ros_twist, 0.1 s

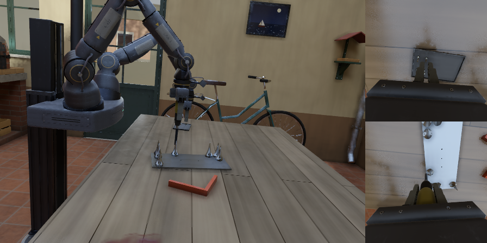R 460 -148 175, -1 0 -100, 17 -99 -1, 35. L 498 383 43, -1 0 -100, -4 -100 0, 8. Base. Camera 482 -1251 415, 0 97 -23, 100 2 9

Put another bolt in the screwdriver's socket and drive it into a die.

right_twist: {linear: {x: -0.003, y: -0.012, z: -0.038}, angular: {x: 0.00, y: 0.00, z: 0.00}}
right_gripper: {position: 0.000}
left_twist: {linear: {x: -0.005, y: -0.006, z: -0.061}, angular: {x: 0.00, y: 0.00, z: -0.13}}
left_gripper: {position: 0.009}
cmd_vel: {linear: {x: 0.000, y: 0.000}, angular: {z: 0.00}}
